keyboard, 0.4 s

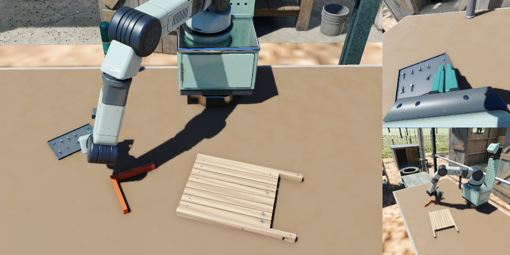R -316 893 956, -34 49 81, 92 0 39, 6. Camera 915, 0 67 74, 100 0 0

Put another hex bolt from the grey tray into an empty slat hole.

> d14 r27 s5 k2 q1 l1 x6
